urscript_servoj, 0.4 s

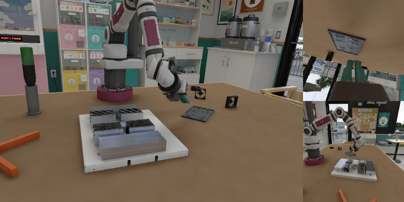R joints 1 56 92 22 90 -11, 338 172 72, -41 73 -55, -80 -58 -18, 6. Camera 949 -277 298, -85 43 -30, 43 90 5
servoj([0.0134, 0.9859, 1.6130, 0.3853, 1.5670, -0.1958])
rq_move(236)

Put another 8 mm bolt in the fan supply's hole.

servoj([0.1025, 1.0301, 1.3218, -0.0162, 1.8484, -0.6385])
rq_move(255)
